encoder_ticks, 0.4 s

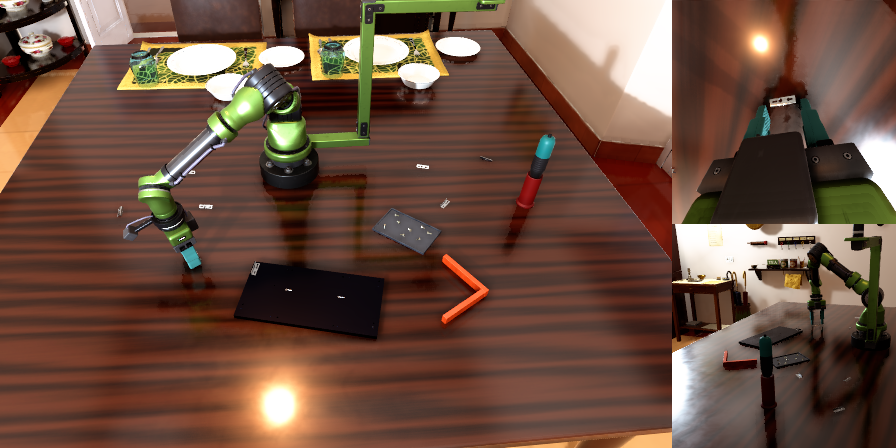R joints -1 51 -53 102 28 72 147, 326 -244 16, -6 10 -99, 87 49 -1, 45. Camera 1111 41 865, -71 6 -70, 9 100 0
2041,2626,1439,3210,2369,2865,3724,45

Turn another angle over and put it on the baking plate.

2043,2629,1442,3210,2374,2861,3723,22
